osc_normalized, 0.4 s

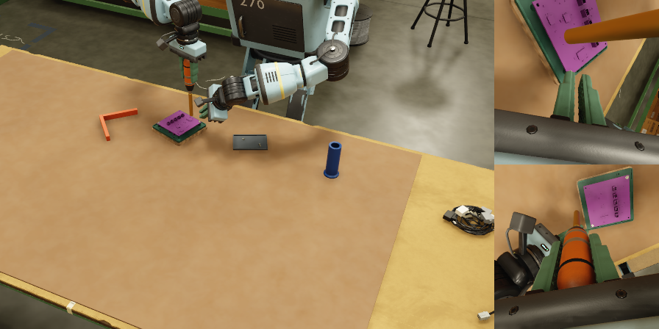R 523 -82 249, 0 0 -100, -30 -95 0, 31. L 474 -64 84, -24 -65 -72, -72 -39 58, 7. Base. Camera 1855 671 1161, -71 -30 -64, -40 92 2

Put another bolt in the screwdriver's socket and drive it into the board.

[0.022, 0.277, 0.018, -0.005, 0.004, -0.008, 1.00, -0.040, 0.211, 0.000, 0.342, 0.425, 0.553, 0.86, 0.000, 0.000, 0.000]
